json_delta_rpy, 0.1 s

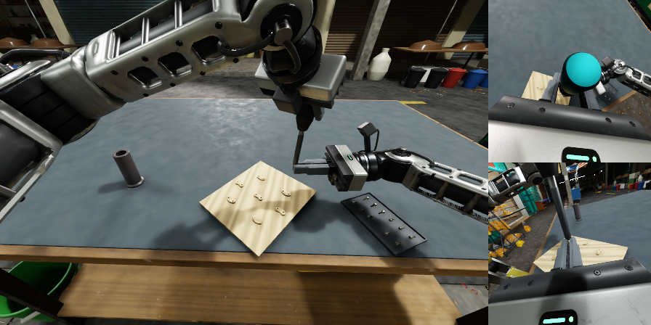R 461 -104 109, 0 100 -6, 100 0 0, 3. L 466 -98 242, 58 -41 -70, -57 -82 0, 35. Base. Camera 127 4 373, 79 4 -61, 5 -100 0

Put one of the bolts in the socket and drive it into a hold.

{"right": {"grip": 0.04}, "left": {"position": {"x": -0.4, "y": -0.2, "z": 0.0}, "grip": 0.00}}
